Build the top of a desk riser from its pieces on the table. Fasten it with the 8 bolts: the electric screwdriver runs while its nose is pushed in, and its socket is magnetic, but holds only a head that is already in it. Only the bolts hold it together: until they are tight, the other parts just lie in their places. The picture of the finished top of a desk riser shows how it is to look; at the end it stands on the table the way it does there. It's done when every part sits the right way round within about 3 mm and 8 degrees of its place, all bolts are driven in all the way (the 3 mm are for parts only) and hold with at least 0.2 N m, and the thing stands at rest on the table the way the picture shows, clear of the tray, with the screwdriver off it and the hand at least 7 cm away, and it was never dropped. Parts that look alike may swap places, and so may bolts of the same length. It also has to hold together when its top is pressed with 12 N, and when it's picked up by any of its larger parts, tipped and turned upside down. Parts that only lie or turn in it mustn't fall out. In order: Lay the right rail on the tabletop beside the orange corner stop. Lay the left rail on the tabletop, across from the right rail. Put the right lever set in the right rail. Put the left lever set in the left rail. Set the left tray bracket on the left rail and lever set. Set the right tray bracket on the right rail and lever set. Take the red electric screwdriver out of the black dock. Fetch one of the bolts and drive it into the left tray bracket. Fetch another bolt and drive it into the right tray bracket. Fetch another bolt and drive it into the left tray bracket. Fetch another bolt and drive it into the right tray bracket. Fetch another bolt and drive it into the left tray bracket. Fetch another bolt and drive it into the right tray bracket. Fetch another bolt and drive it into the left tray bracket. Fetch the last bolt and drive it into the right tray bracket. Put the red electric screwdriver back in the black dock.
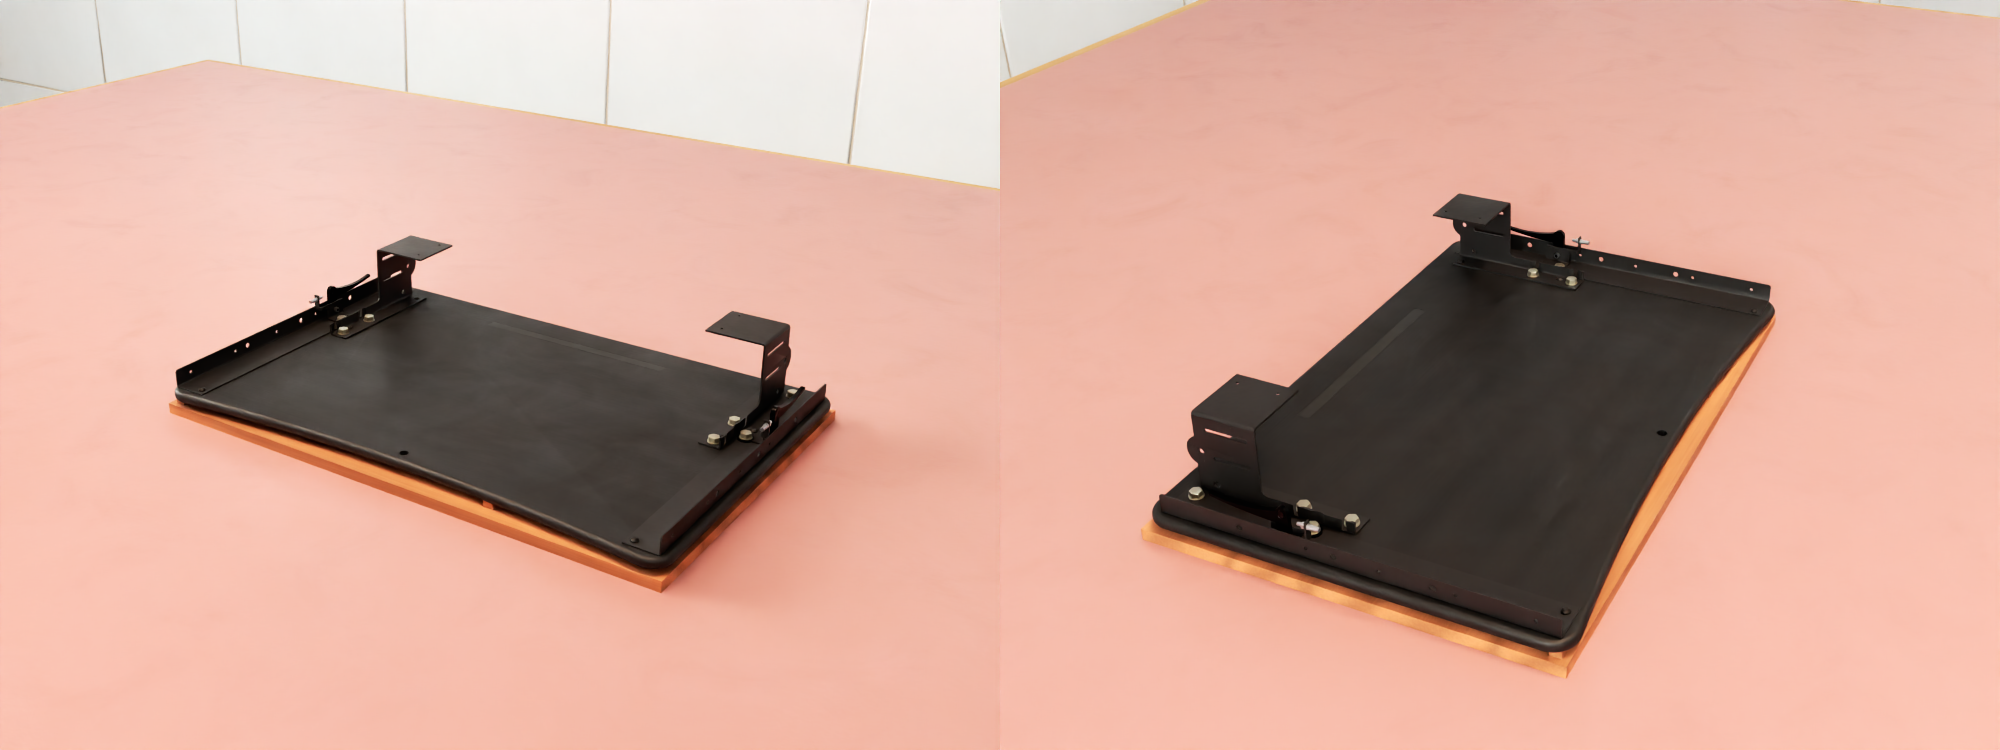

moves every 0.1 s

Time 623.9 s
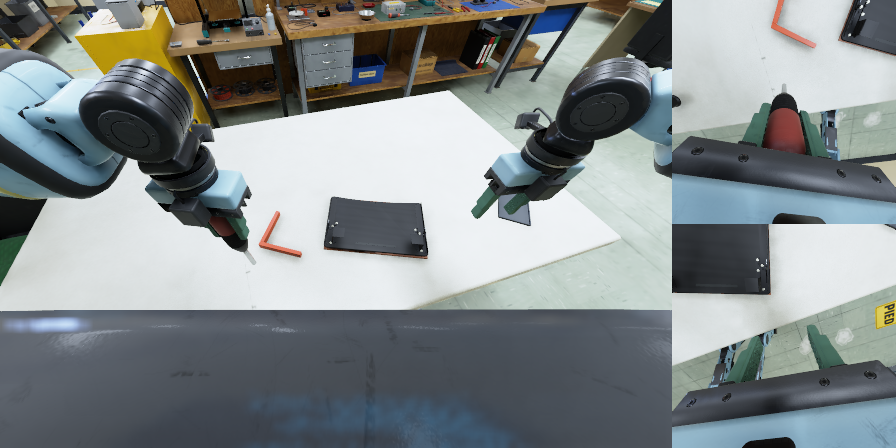C556 R578588317500600500599500515060e636520266 L455583302500600499599500489036e383538286 E500556

B470538500
B470539500
B471539500
B471539500
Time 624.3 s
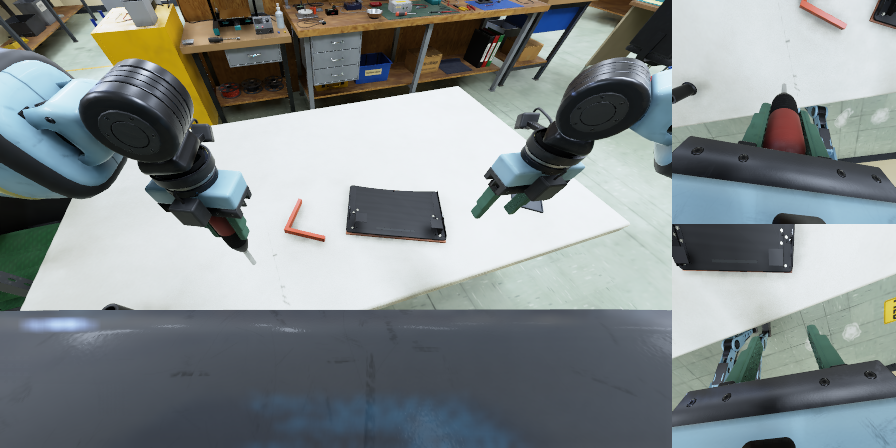C556 R578588317500600500599500515060e637520267 L455583302500600499599499489036e383538287 E500556

B471538500
B471537500
B471537500
B472536500
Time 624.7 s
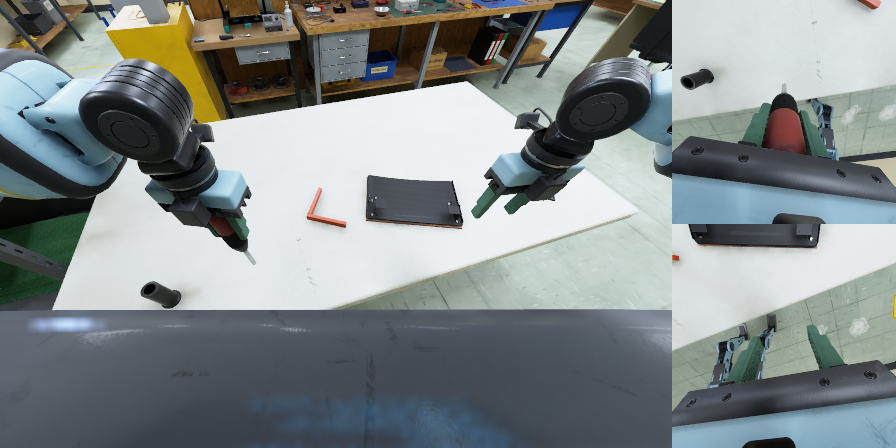C556 R578588317500600500599500515060e636520267 L455583302500600499599500489036e383538287 E500556

B474534500
B475533499
B476531499
B478529500
